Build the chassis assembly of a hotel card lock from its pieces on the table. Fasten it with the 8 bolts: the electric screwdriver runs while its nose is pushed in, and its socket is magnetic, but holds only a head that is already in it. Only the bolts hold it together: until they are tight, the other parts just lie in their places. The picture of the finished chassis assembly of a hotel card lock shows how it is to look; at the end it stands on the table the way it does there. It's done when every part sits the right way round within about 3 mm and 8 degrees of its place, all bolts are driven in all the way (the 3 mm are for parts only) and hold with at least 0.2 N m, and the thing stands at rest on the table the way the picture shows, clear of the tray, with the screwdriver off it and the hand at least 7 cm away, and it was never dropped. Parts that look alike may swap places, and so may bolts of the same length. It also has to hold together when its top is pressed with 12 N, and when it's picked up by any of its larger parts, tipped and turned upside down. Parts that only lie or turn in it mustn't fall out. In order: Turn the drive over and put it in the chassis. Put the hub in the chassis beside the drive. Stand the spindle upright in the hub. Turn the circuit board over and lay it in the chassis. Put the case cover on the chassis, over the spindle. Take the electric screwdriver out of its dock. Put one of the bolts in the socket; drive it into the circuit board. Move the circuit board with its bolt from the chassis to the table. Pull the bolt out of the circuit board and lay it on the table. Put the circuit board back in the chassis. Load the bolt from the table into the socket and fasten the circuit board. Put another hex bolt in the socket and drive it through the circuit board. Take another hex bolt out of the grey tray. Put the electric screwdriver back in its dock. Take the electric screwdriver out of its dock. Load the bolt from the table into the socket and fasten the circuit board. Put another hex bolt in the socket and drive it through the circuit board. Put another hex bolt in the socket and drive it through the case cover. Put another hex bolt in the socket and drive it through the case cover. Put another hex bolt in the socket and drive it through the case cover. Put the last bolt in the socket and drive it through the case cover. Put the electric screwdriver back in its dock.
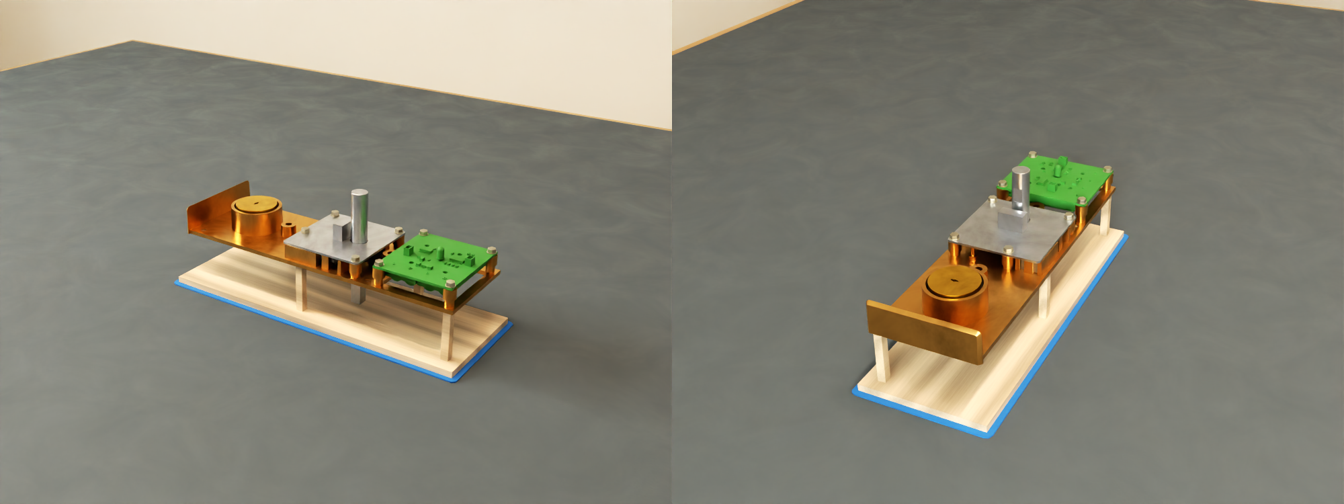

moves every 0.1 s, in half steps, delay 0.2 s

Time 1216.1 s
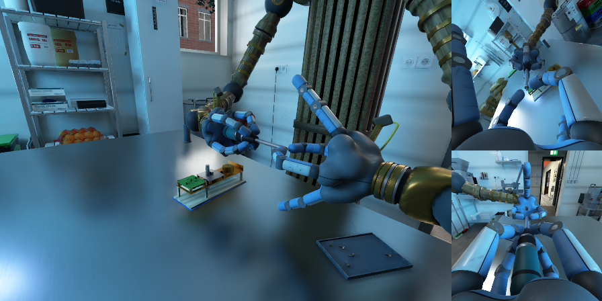C518 R515534383561501420443570457025t500479678i521500678m500523678r477499678e509513535 L533534358441500580580500559017t500517663i644500659m500481663r357500660e646505374

R494496509501500504500t496527483r540500471 L519500480496502501500t500496500m500504500
R488496511502498508500t496527482 L519502480489502504500t500495500m500505500r499500499
R484494511503496514500t496527482 L517504484481502508500t500495500m500505500
R481492508504492522500t496527483 L516508487475502509500t500495500m500505500e511486482
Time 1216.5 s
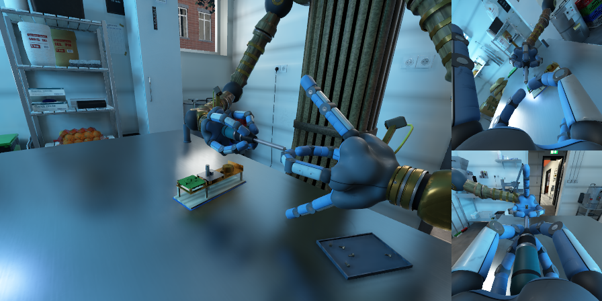C518 R514534384561503421441569457025t500479678i521500678m500523678r477499678e507512536 L537534354441502581581503559009t500514663i642500661m500485663r354500658e647504371

R478490504505492527500t496527483 L515508491469504510500t500495500m500505500
R478490502507490533500t496527483 L515508493465504509500t500495500m500505500
R478490502507490535500t496527483e429450493 L513510495465504511500t500504500i505500496m500497500
R478488500505490536500t496527482 L513510495465506511500
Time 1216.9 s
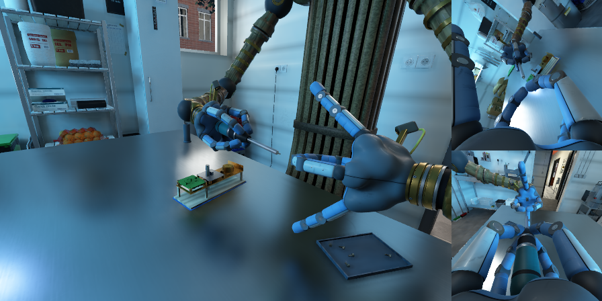C518 R509534384564518425431558456025t500479678i521500678m500523678r477499678e496506536 L540537351443516580581522554000t500508663i642500661m500491664r354500658e650502369

R478490500505490536500t496527483 L512510498465508511500m500496499
R478490500507490535500t496527483 L511508496465508511500t500502500i501500499
R478488500507490535500t496527483 L511508496465510509500
R479488498507490535500t496527483e441440481 L513510495465512509500
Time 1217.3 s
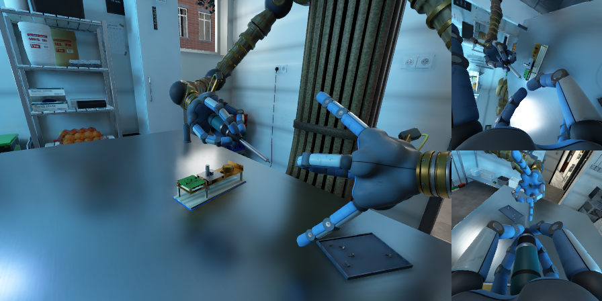C518 R504533384562538431422540452025t500479678i521500678m500523678r477499678e483495535 L542540350444531577581542541007t500513663i646500657m500487663r354500657e654501370

R479488498507490535500t496527483 L514510497465512509500e514488489
R478488500507490535500t496527483 L512510498467512508500
R478488500507490535500t496527483 L511510496467514508500
R480490500507488535500t496527482 L511510496467516508500
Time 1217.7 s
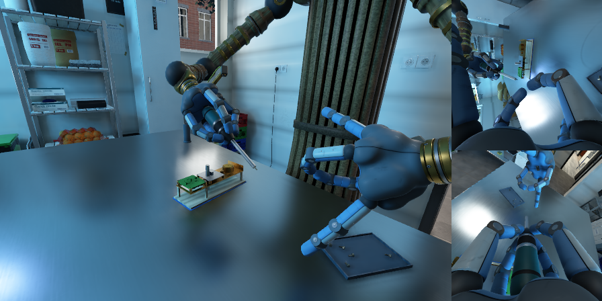C518 R499531383554557438418521447025t500479678i521500678m500523678r477499678e471482531 L545544348448547572580556521008t500514663i646500658m500487663r354500657e658499369

R480490500508486533500t496527482e461438467 L511508496469516508500
R480490500510484531500t496527483m499460470 L511510496469518506500
R479490498512482528500t496527483 L511510496469518506500
R479490498513478526500t496527483e473438446 L511508496469518506500
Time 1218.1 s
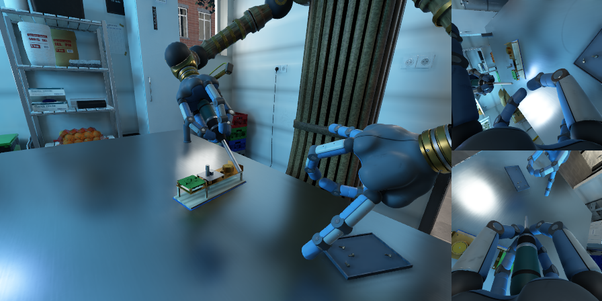C518 R494530383544573448421504439025t500479678i521500678m500523678r477499678e463469524 L548547346454561565577563496008t500514663i646500658m500487663r354500657e660498368

R477488498513476524500t496527482 L511508496469520506500e511484486
R479488498515476524500t496527482 L512506498470522504500
R480490500515476526500t496527483 L512504498472522503500
R482490500515476526500t496527483 L512504498472522503500
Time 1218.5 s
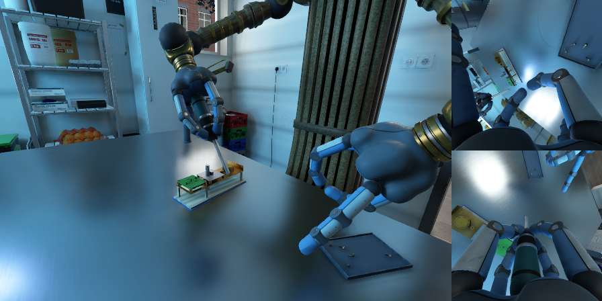C518 R489529382537585462432497426025t500479678i521500678m500523678r477499678e458456513 L550550345460573556571563469008t500514663i646500658m500487663r354500657e664495366

R479490498515476524500t496527483 L512502498472524501500
R481490498515476524500t496527482e501448435 L512500498472524501500
R479490498515476526500t496527482i465499475r540500470 L511500496472524501500
R481490498515476526500t496527482 L512502498474526501500
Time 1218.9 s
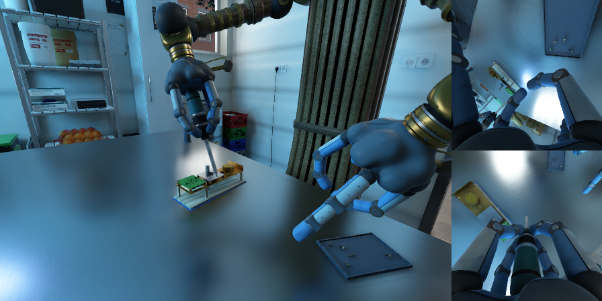C518 R484529381526594478448495415025t500479678i521500678m500523678r477499678e457445500 L553551343467583546562555444008t500514663i646500658m500487663r354500657e666492364

R481490498515478524500t496527482 L512500498473526499500
R481492498515478524500t496527482 L510500498475526497500
R484496499514478522500t496527482e516466444 L510500498475528497500
R486502501512482520500t496527482 L510500498477528496500e499472472
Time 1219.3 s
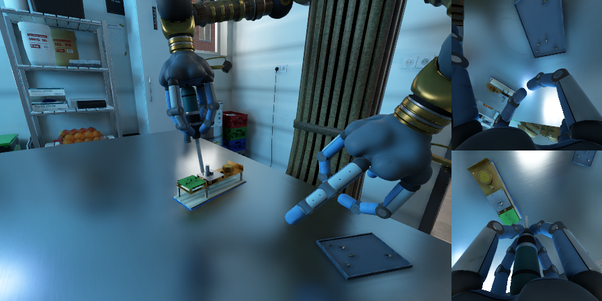C518 R479528381511599493465497406025t500479678i521500678m500523678r477499678e459436488 L556552341476591534549542423008t500514663i646500658m500487663r354500657e668488361

R490508500509486515500t496527482 L511500496477528496500
R494514501506492509500t496527482 L511506496477528496500
R497520505503496506500t496527482 L510514498478530494500
R499514504t496527482r541500470 L509520496480530492500
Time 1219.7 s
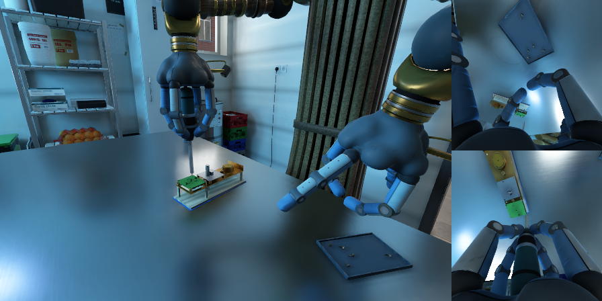C518 R476530380500600501476501403025t500479678i521500678m500523678r477499678e462432481 L559554340484596522531526408008t500514663i646500658m500487663r354500657e669482356

R501508504t496527482 L511526496480530492500
Rt496527482 L512530498480530492500
R500496502498500500500t496527482r540500470 L512534498480528492500
Rt496527482 L512538498482524493500
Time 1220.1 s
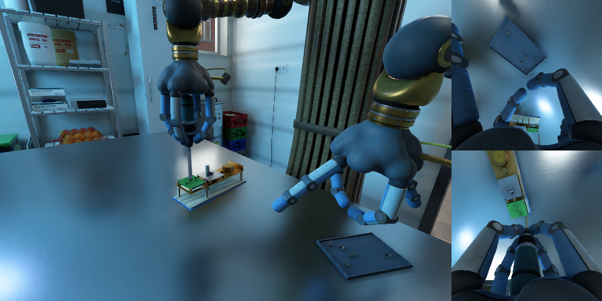C518 R476533380499600501477501403025t500479678i521500678m500523678r477499678e462434480 L561560338494599509509510401008t500514663i646500658m500487663r354500657e667479352

Rt496527482 L508542500487520494500
Rt496527482 L504548501491514496500
Rt496527482 L502552502495506497500
Rt496527482 L501550504498502498500
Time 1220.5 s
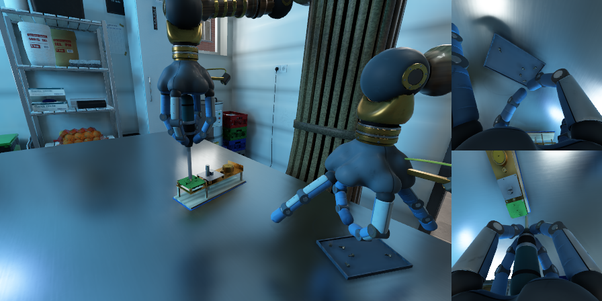C518 R476533380499600501477500403025t500479678i521500678m500523678r477499678e462434481 L563570336499600500494500400008t500514663i646500658m500487663r354500657e664478350

Rt496527482 L500542502
Rt496527482 L500528502
Rt496527482m500460470 L501514504
Rt496527482 L503504504
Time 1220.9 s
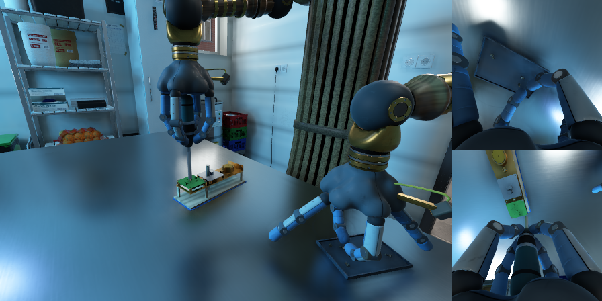C518 R476533380499600501477500403025t500479678i521500678m500523678r477499678e462434481 L563580336500600500493500400008t500514663i646500658m500487663r354500657e662481352

Rt496527482r541500470
Rt496527482r541500469 L500498502
Rt496527482
Rt496527482m499460470r541500470
Rt496527482
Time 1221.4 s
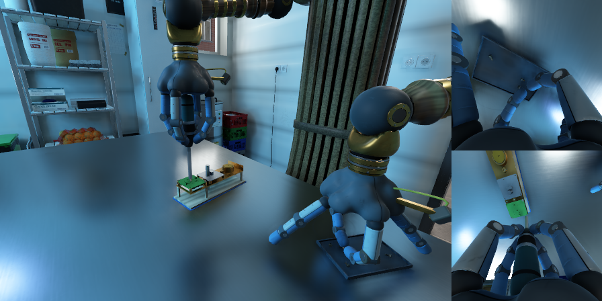C518 R476533380499600501477500403025t500479678i521500678m500523678r477499678e462434481 L563581336500600499493499400008t500514663i646500658m500487663r354500657e662482352

Rt496527482
Rt496527482
Rt496527482
Rt496527482
Rt496527482
Rt496527482
Rt496527482
Rt496527482
Rt496527482
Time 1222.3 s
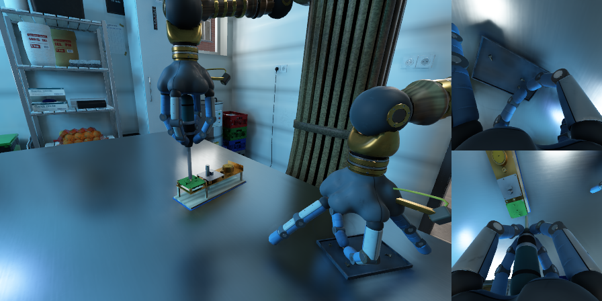C518 R476533380499600501477500403025t500479678i521500678m500523678r477499678e462434481 L563581336500600499493499400008t500514663i646500658m500487663r354500657e662482352

Rt496527482
Rt496527482
Rt496527482
Rt496527482
Rt496527482
Rt496527482
Rt496527482
Rt496527482
Rt496527482
Rt496527482
Rt496527482
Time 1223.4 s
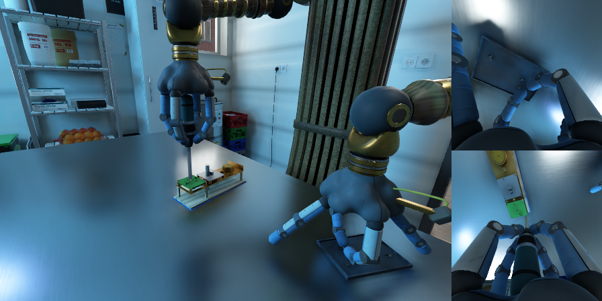C518 R476533380499600501477500403025t500479678i521500678m500523678r477499678e462434481 L563581336500600499493499400008t500514663i646500658m500487663r354500657e662482352

Rt496527482
Rt496527482
Rt496527482
Rt496527482
Rt496527482
Rt496527482
Rt496527482
Rt496527482
Rt496527482
Rt496527482
Rt496527482
Rt496527482
Rt496527482
Rt496527482
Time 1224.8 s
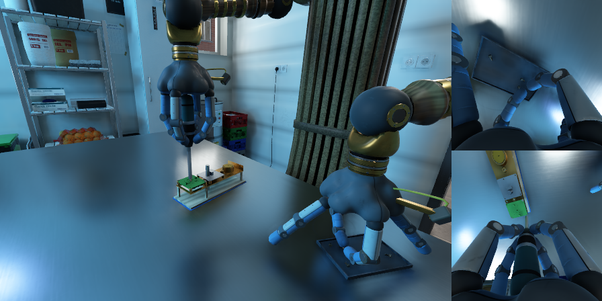C518 R476533380499600501477500403025t500479678i521500678m500523678r477499678e462434481 L563581336500600499493499400008t500514663i646500658m500487663r354500657e662482352

Rt496527482
Rt496527482
Rt496527482
Rt496527482
Rt496527482
Rt496527482
Rt496527482i465500474
Rt496527482
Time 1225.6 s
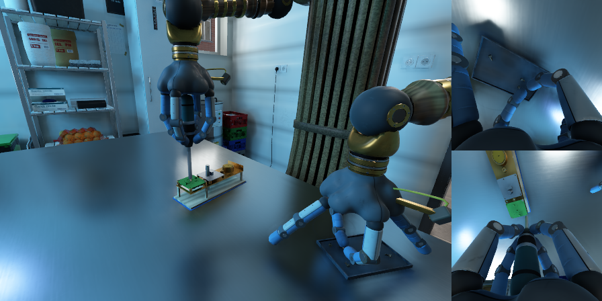C518 R476533380499600501477500403025t500479678i521500678m500523678r477499678e462434481 L563581336500600499493499400008t500514663i646500658m500487663r354500657e662482352

Rt496527482
Rt496527482
Rt496527482
Rt496527482
Rt496527482
Rt496527482
Rt496527482
Rt496527482
Rt496527482
Rt496527482
Rt496527482
Rt496527482
Rt496527482
R501500504t496527482
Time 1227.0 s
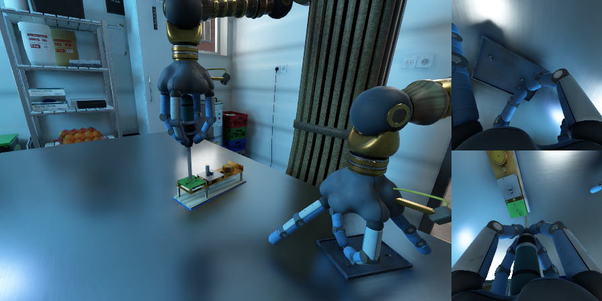C518 R476533380499600501477500403025t500479678i521500678m500523678r477499678e462434481 L563581336500600499493499400008t500514663i646500658m500487663r354500657e662482352

R501510504t496527482
R501518504t496527482
R501518504t496528482
R501514504t496528482
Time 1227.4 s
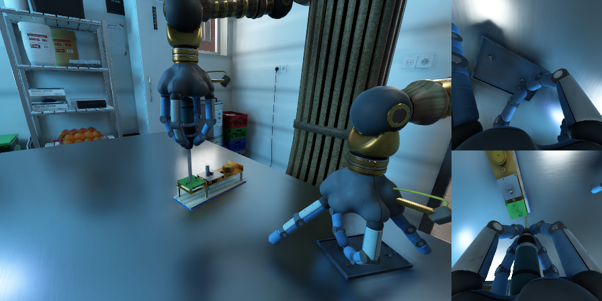C518 R476536380499600501477501403025t500479678i521500678m500523678r477499678e462436480 L563581336500600499493499400008t500514663i646500658m500487663r354500657e662482352

R501506504t496527482
R501500504t496527482
R501498504t496527482
R501500504t496528482
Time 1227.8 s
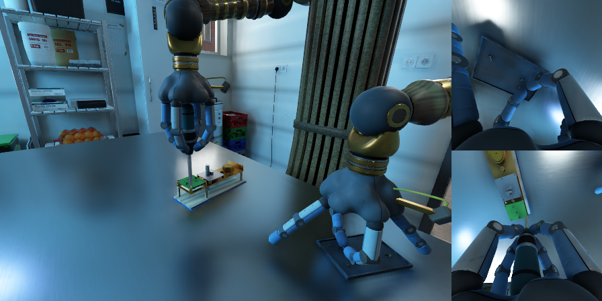C518 R476538380499600501477500403025t500479678i521500678m500523678r477499678e463437480 L563581336500600499493499400008t500514663i646500658m500487663r354500657e662482352

R501502504t496527482
Rt496527482
Rt496527482
R498502502t496527482
Rt496527482
R501502504t496528482
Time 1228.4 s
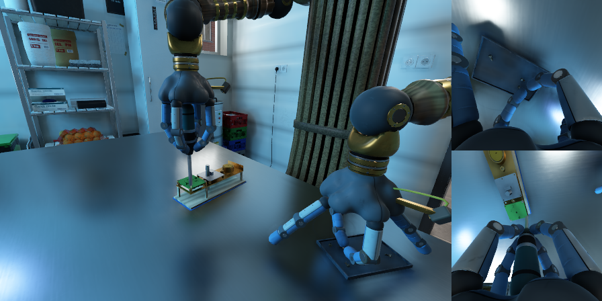C518 R476539380499600500477500403025t500479678i521500678m500523678r477499678e463437480 L563581336500600499493499400008t500514663i646500658m500487663r354500657e662482352

Rt496528482
Rt496527482
Rt496527482
Rt496527482
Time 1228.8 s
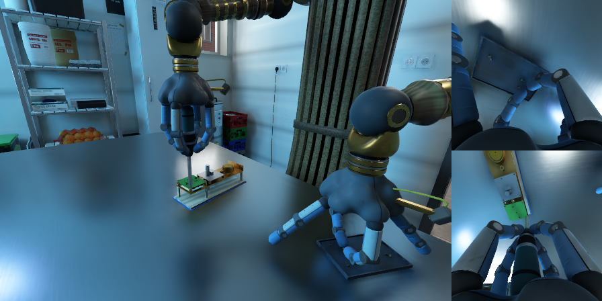C518 R476540380499600500477500403025t500479678i521500678m500523678r477499678e463438480 L563581336500600499493499400008t500514663i646500658m500487663r354500657e662482352

Rt496527482
Rt496528482
R501498504t496528482
R501502504t496527482
R501506504t496527482
R501508504t496527482
Rt496527482
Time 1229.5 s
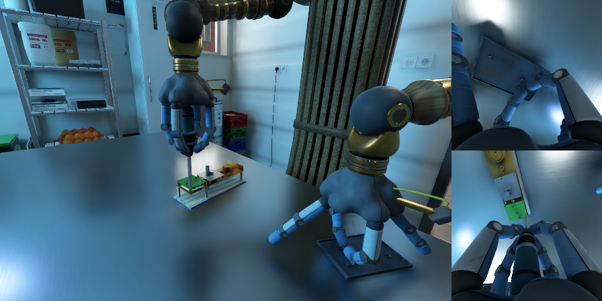C518 R476540381499600500477500403025t500479678i521500678m500523678r477499678e463438480 L563581336500600499493499400008t500514663i646500658m500487663r354500657e662482352

R501506504t496527482
Rt496527482
R501506504t496527482
R501508504t496527482i465500475
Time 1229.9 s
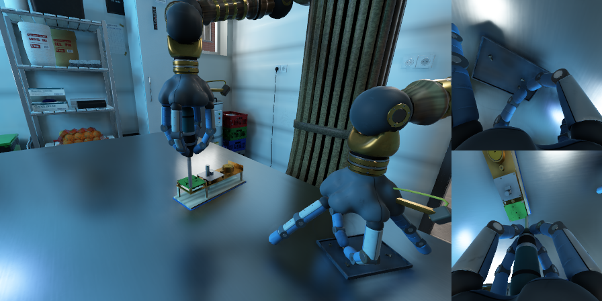C518 R476540380499600500477500403025t500479678i521500678m500523678r477499678e463439480 L563581337500600499493499400008t500514663i646500658m500487663r354500657e662482352

Rt496528482m499461471
Rt496528482
Rt496527482
R501508504t496527482
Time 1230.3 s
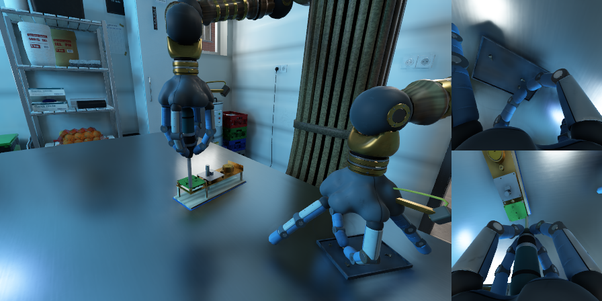C518 R476541380499600500477500403025t500479678i521500678m500523678r477499678e463439480 L563581337500600499493499400008t500514663i646500658m500487663r354500657e662482352

Rt496527482
Rt496527482
R501508504t496528482
Rt496528482
